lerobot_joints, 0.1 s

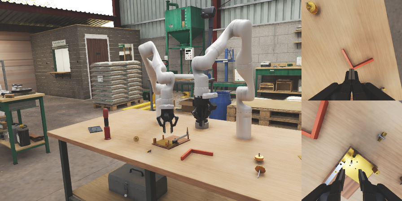R joints 23 44 -31 88 26 55 -30, 447 10 869, 0 0 -100, 52 -85 0, 32. L joints -8 25 -25 101 12 57 87, 475 251 950, 0 0 -100, 94 -34 0, 0. Camera 1568 829 1297, -75 -63 -18, -64 77 -5
{"right_j1.pos": 23.0, "right_j2.pos": 43.7, "right_j3.pos": -31.0, "right_j4.pos": 87.9, "right_j5.pos": 25.7, "right_j6.pos": 55.5, "right_j7.pos": -30.2, "right_grip.pos": 38, "left_j1.pos": -7.7, "left_j2.pos": 24.9, "left_j3.pos": -25.4, "left_j4.pos": 100.8, "left_j5.pos": 12.3, "left_j6.pos": 56.9, "left_j7.pos": 87.5, "left_grip.pos": 0}

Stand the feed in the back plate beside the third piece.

{"right_j1.pos": 22.7, "right_j2.pos": 43.5, "right_j3.pos": -31.4, "right_j4.pos": 87.1, "right_j5.pos": 25.1, "right_j6.pos": 56.7, "right_j7.pos": -29.6, "right_grip.pos": 66, "left_j1.pos": -7.7, "left_j2.pos": 24.9, "left_j3.pos": -25.4, "left_j4.pos": 100.8, "left_j5.pos": 12.3, "left_j6.pos": 56.9, "left_j7.pos": 87.5, "left_grip.pos": 1}
